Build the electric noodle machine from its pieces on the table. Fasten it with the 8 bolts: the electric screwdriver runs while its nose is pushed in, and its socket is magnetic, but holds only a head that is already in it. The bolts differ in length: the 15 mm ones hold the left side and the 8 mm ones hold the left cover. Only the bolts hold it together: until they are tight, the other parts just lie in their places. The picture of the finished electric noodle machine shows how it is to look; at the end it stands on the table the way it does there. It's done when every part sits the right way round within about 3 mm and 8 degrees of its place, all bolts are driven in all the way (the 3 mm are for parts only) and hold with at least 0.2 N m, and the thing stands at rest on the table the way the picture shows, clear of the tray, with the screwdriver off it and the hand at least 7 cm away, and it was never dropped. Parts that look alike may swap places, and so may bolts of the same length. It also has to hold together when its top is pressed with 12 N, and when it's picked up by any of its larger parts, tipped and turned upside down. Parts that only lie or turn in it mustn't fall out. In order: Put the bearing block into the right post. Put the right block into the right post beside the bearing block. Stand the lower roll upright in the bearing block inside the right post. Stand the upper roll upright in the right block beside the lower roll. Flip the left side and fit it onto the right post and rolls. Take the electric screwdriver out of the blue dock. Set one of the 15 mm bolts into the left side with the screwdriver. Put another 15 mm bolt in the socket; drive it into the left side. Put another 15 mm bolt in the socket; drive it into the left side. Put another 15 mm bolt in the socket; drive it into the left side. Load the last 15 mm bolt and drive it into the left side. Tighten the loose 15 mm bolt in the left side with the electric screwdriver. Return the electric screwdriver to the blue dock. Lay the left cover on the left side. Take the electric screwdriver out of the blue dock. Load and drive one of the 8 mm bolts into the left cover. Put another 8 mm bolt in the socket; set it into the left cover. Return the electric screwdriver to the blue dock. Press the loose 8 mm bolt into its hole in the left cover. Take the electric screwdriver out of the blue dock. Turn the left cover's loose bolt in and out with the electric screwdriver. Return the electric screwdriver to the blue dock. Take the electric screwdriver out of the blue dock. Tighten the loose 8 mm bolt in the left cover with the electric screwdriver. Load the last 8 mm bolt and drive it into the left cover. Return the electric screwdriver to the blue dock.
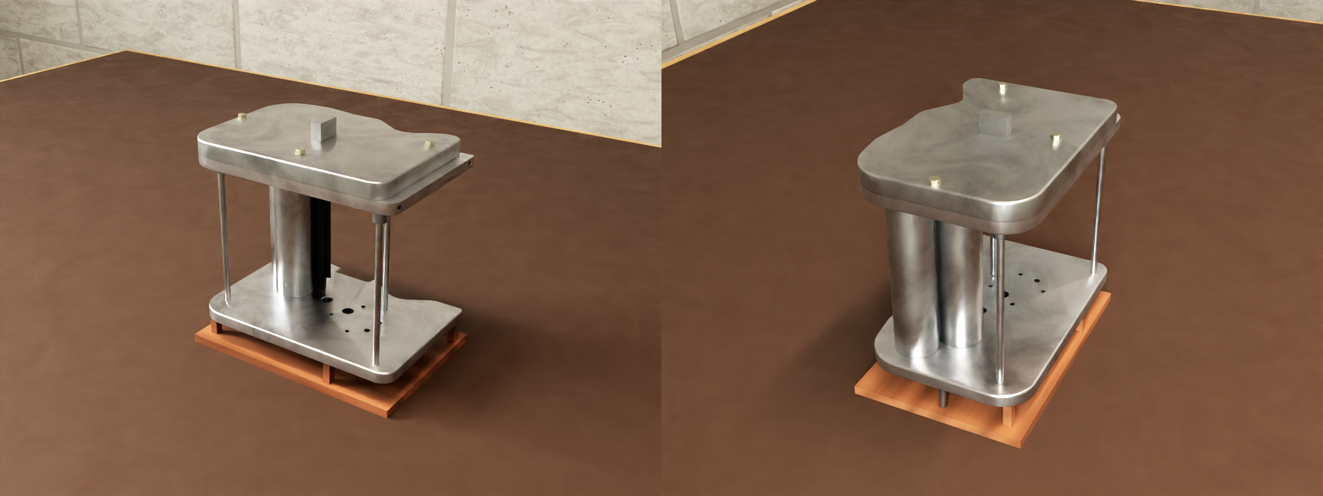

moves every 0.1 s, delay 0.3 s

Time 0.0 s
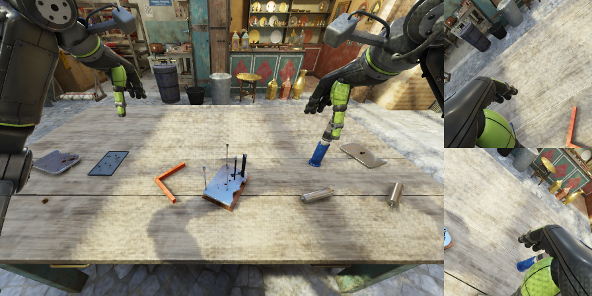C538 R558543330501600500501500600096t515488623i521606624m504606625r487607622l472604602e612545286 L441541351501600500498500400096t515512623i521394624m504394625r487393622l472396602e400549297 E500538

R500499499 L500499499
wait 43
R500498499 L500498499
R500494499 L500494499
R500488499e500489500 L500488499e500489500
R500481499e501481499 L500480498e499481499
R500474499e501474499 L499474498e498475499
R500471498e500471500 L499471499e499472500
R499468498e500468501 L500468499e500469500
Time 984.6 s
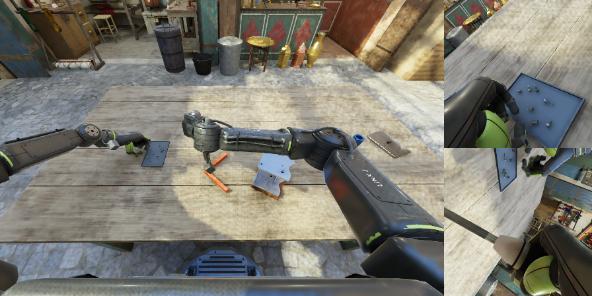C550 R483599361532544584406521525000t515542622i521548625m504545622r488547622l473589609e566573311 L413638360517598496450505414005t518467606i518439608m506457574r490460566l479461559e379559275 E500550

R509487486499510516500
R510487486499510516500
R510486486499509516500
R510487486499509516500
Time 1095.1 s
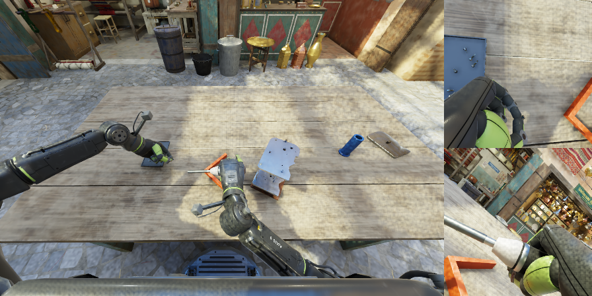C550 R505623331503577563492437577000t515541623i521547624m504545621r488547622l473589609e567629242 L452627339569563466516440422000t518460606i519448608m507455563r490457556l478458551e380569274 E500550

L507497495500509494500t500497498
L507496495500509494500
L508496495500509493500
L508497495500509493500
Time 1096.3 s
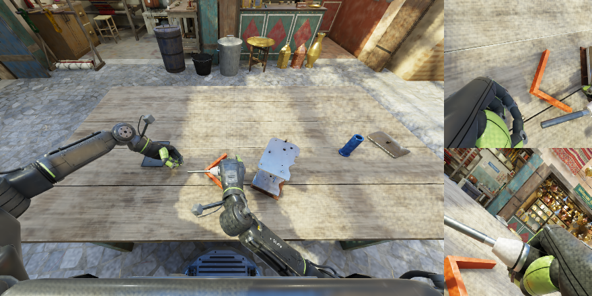C550 R504623331503577563492437577000t515541623i521547624m504545621r488547622l473589609e567629242 L462626332567545441473440425000t518461606i519448608m507455563r490457556l478458551e385577277 E500550

L507503495
L506500497
L504499498
hold
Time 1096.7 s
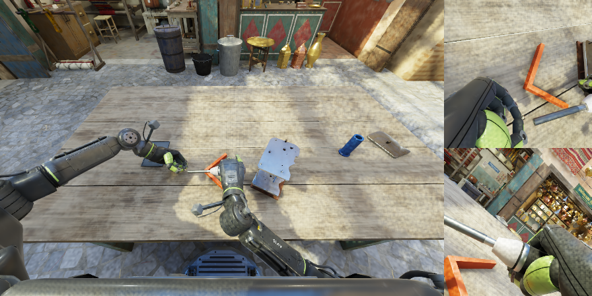C550 R504623331503577563492437577000t515541623i521547624m504545621r488547622l473589609e567629242 L466629328566544440471440425000t518461606i519448608m507455563r490457556l478458551e385579277 E500550

hold
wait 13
Lt499496499
hold
hold
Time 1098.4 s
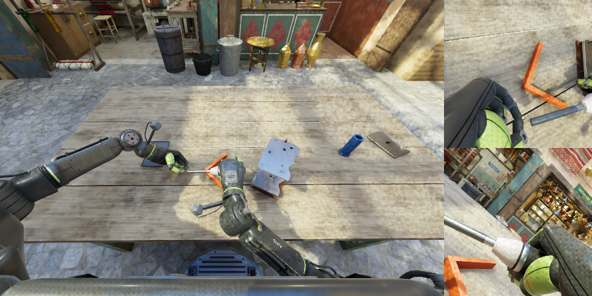C550 R504623331503577563492437577000t515541623i521547624m504545621r488547622l473589609e567629242 L467629328566544440471440425000t518461606i519448608m507455563r490457556l478458551e385579277 E500550

hold
hold
hold
hold
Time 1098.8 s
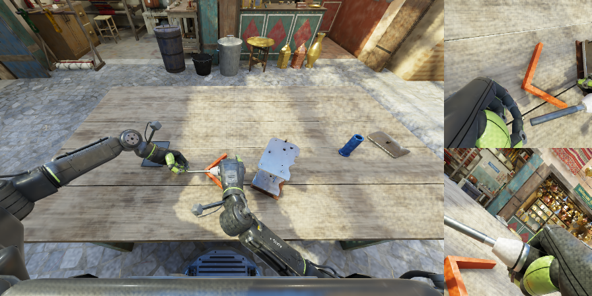C550 R504623331503577563492437577000t515541623i521547624m504545621r488547622l473589609e567629242 L467629328566544440471440425000t517460606i519448608m507455563r490457556l478458551e385579277 E500550

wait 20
Lt501497498
hold
hold
hold
hold
hold
hold
hold
hold
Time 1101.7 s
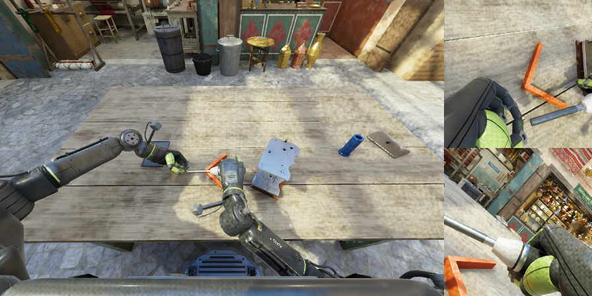C550 R504623331503577563492437577000t515541623i521547624m504545621r488547622l473589609e567629242 L467629328566544440471440425000t517461606i519448608m507455563r490457556l478458551e385579277 E500550

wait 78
L500498498
L499497496500499501500
L499497495500498501500
L499497495500498501500
L499497496
L499497497500499501500
hold
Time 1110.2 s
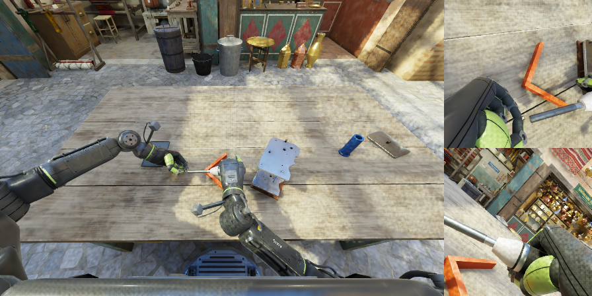C550 R504623331503577563492437577000t515541623i521547624m504545621r488547622l473589609e567629242 L466628327567545441473440424000t517461606i519448608m507455563r490457556l478458551e384578276 E500550

hold
Lt501496499
hold
hold
Lt501497499
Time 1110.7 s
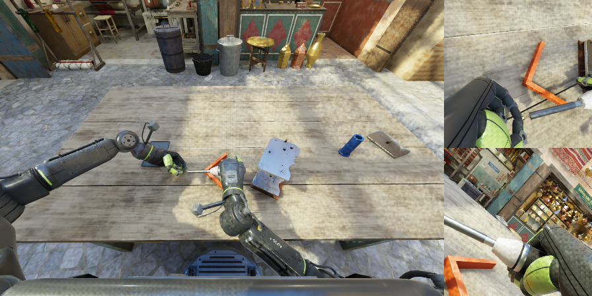C550 R504623331503577563492437577000t515541623i521547624m504545621r488547622l473589609e567629242 L466628326567545442475440424000t517461606i519448608m507455563r490457556l478458551e383577275 E500550

hold
hold
hold
hold
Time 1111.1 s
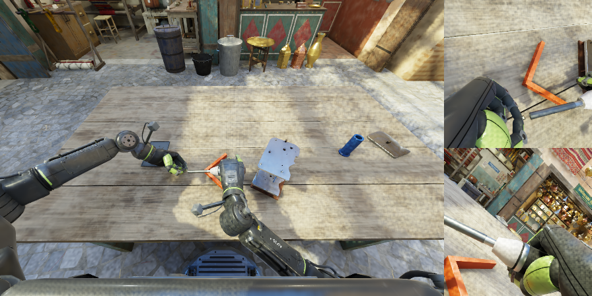C550 R504623331503577563492437577000t515541623i521547624m504545621r488547622l473589609e567629242 L466628326567545442475440424000t518461606i519448608m507455563r490457556l478458551e383577275 E500550

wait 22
Lt500496498
hold
hold
hold
hold
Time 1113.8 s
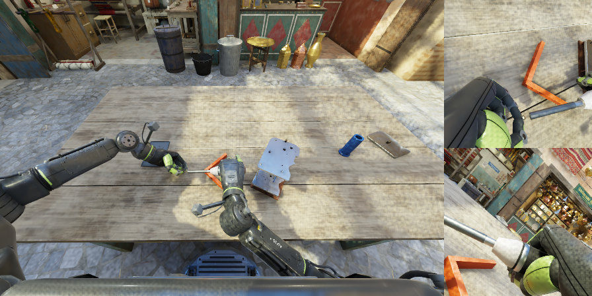C550 R504623331503577563492437577000t515541623i521547624m504545621r488547622l473589609e567629242 L466628326567545442475440424000t518461606i519448608m507455563r490457556l478458551e383577275 E500550

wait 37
L503498499
L505498498499499500500
L506498498
L505497498
L503496499
L502497499
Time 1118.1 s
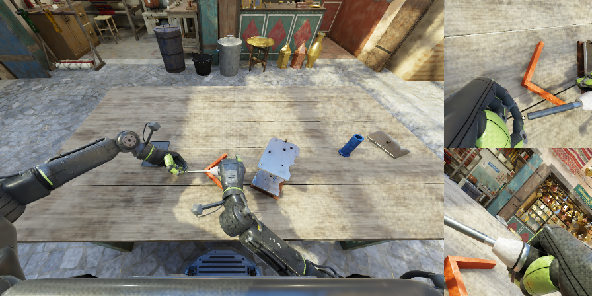C550 R504623331503577563492437577000t515541623i521547624m504545621r488547622l473589609e567629242 L467627326568545442475439425000t518461606i519448608m507455563r490457556l478458551e383577275 E500550

L502499498
hold
L502500498
L502500498
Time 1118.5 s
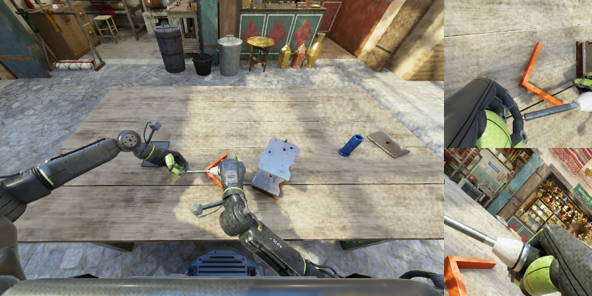C550 R504623331503577563492437577000t515541623i521547624m504545621r488547622l473589609e567629242 L468627326568545442476439425000t518461606i519448608m507455563r490457556l478458551e383577276 E500550

hold
L501500499
hold
Lt500497498
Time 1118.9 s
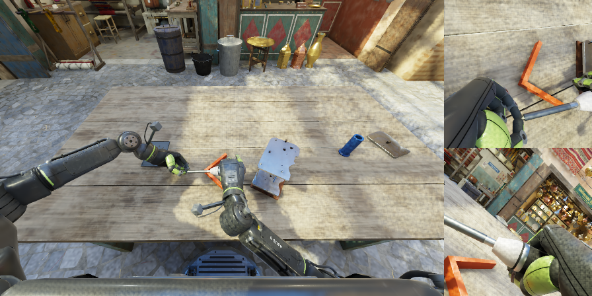C550 R504623331503577563492437577000t515541623i521547624m504545621r488547622l473589609e567629242 L468627325568545442475439425000t518461606i519448608m507455563r490457556l478458551e384577275 E500550

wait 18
L501499499501500501500
L501498500502503505500
L502497500504507510500e505491513
L503496501505510512500
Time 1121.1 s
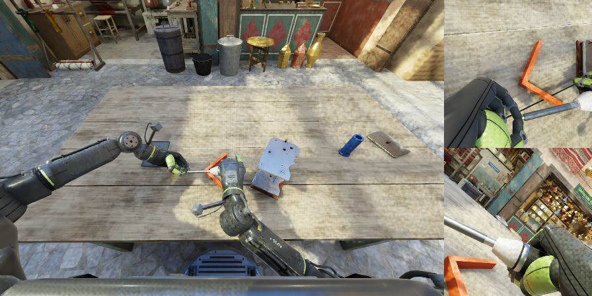C550 R504623331503577563492437577000t515541623i521547624m504545621r488547622l473589609e567629242 L468628325568545442475439425000t518461606i519448608m507455563r490457556l478458551e384577276 E500550

L502496500505510513500
L501497500505510514500
L501496501505509513500
L501497500503506508500
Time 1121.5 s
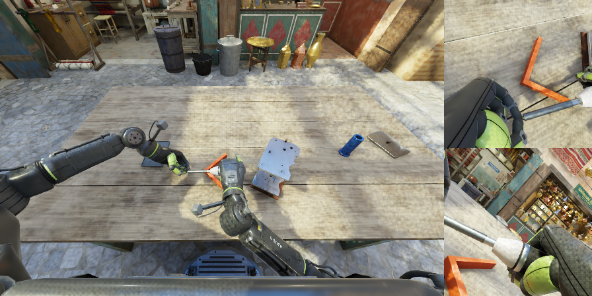C550 R505623331503577563492437577000t515541623i521547624m504545621r488547622l473589609e567629242 L468627326557555439476440424000t517461606i519448608m507455563r490457556l478458551e385575280 E500550

hold
hold
hold
hold
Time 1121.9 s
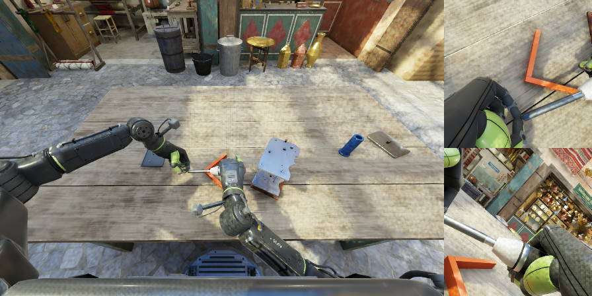C550 R504623331503577563492437577000t515541623i521547624m504545621r488547622l473589609e567629242 L467627326539567437477440423000t517461606i519448608m507455563r490457556l478458551e388572285 E500550

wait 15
L501498499502500500500
L502498499506499500500
L502498499509497499500
L502498498510497498500
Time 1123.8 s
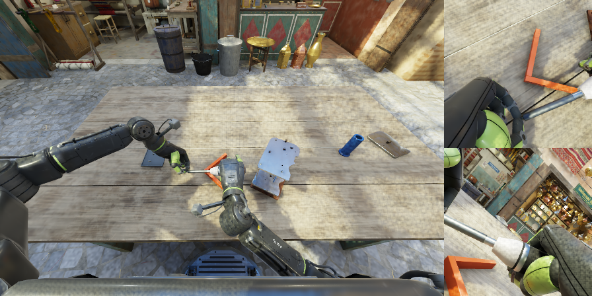C550 R504623331503577563492437577000t515541623i521547624m504545621r488547622l473589609e567629242 L467627326539567437477441423000t517461606i519448608m507455563r490457556l478458551e388572285 E500550

L501499498510497498500
L501499498510497498500
R500498499500500500500 L501499498510497498500
L501498499510497499500
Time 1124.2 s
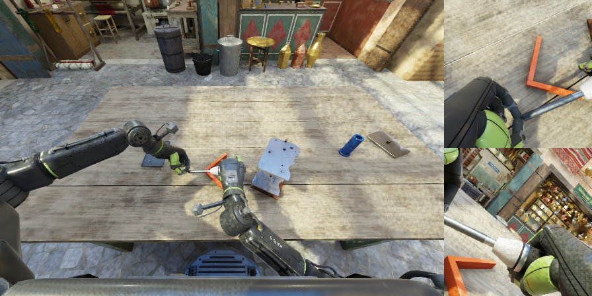C550 R505623331503577563492437577000t515541623i521547624m504545621r488547622l473589609e567629242 L467627326542574447478451415000t517461606i519448608m507455563r490457556l478458551e386572282 E500550

L502498499509497499500
hold
hold
hold
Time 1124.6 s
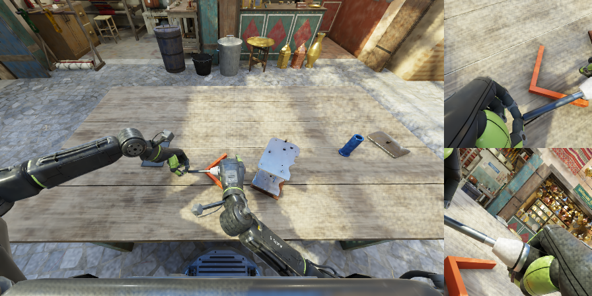C550 R504623331503577564492437577000t515541623i521547624m504545621r488547622l473589609e567629242 L467627327545580460482465408000t517461606i519448608m507455563r490457556l478458551e382571277 E500550

hold
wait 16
L501499499503500500500
L501499499507498499500
L500498498509497499500
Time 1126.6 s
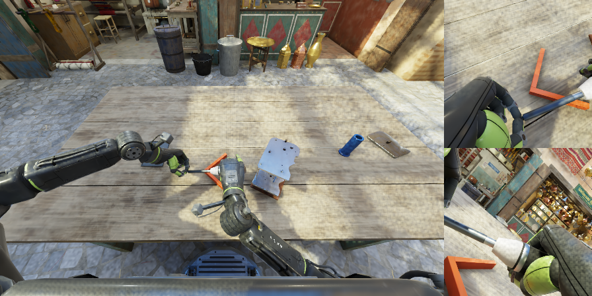C550 R505623331503577564492437577000t515541623i521547624m504545621r488547622l473589609e567629242 L468627327546580462482467407000t517461606i519448608m507455563r490457556l478458551e381572275 E500550

L500498498510497499500
L500499498510497498500t501496498
L501500498510497498500
L501499499510497499500
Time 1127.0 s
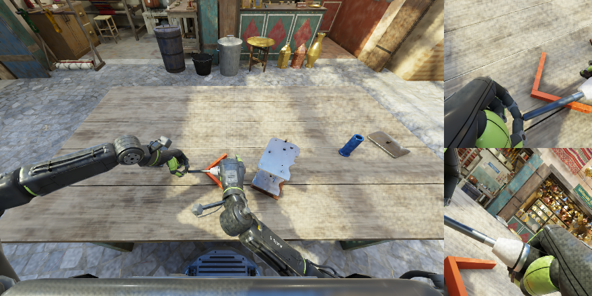C550 R504623331503577564492437577000t515541623i521547624m504545621r488547622l473589609e567629242 L467627327548583472484477404000t517461606i519448608m507455563r490457556l478458551e379572271 E500550

L501499499510497499500
L501498499507498499500
L501499499503499499500
L501499499
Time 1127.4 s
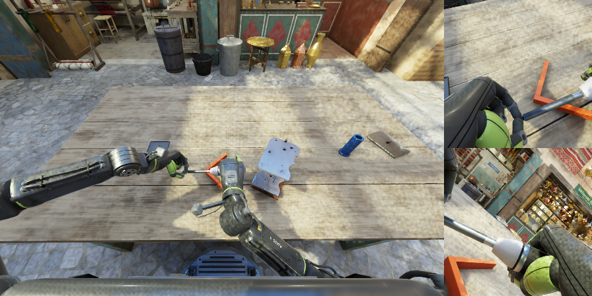C550 R504623331503577564492437577000t515541623i521547624m504545621r488547622l473589609e567629242 L467627327551585485488490401000t517461606i519448608m507455563r490457556l478458551e378573268 E500550

hold
hold
hold
hold
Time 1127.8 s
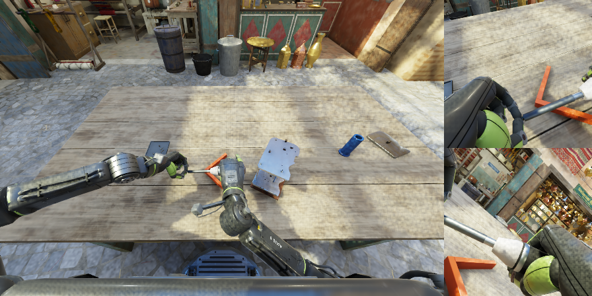C550 R504623331503577564492437577000t515541623i521547624m504545621r488547622l473589609e567629242 L467627327552585491490496401000t517461606i519448608m507455563r490457556l478458551e377574266 E500550

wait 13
L501499499501500500500
L501499499505499500500
L501499499508498499500
L502499499510497498500
L502499498510497498500
L501499498510497498500
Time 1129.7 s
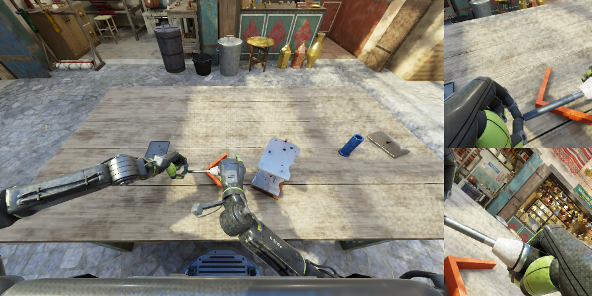C550 R504623331503577564492437577000t515541623i521547624m504545621r488547622l473589609e567629242 L467627327553585496490501400000t517461606i519448608m507455563r490457556l478458551e377574265 E500550

L501499498510497498500t500496499e500507490
L501499499510497499500
L502500499510497499500
L502500499
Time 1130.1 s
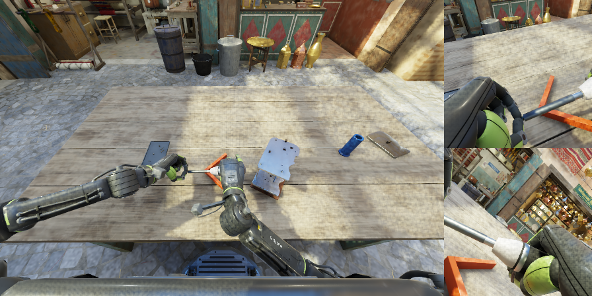C550 R504623331503577564492437577000t515541623i521547624m504545621r488547622l473589609e567629242 L468627328555583510495515401000t517461606i519448608m507455563r490457556l478458551e376577260 E500550

hold
L501498500501500500500
hold
L502499499
